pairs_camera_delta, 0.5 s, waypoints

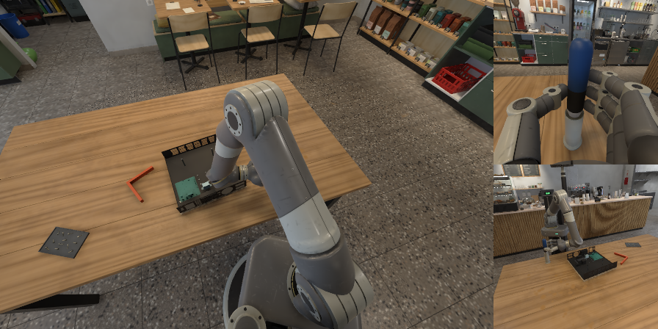R 173 17 756, 99 -8 14, 14 82 -56, 26, tips 0 -24 175, 30 26 177, 0 25 178, -30 25 178. Base. Head 12 56. Camera 789, 0 -56 -83

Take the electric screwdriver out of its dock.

position x=+1 y=-22 z=-32 rotation rx=+0.0 ry=-0.1 rz=+0.0 grip=-15 thumb thumb_x=+0 thumb_y=+24 thumb_z=-11 index index_x=+0 index_y=-13 index_z=-4 middle middle_x=+0 middle_y=-14 middle_z=-4 ring ring_x=+0 ring_y=-15 ring_z=-5 | base forward=+0 left=+0 turn_left=+0.0
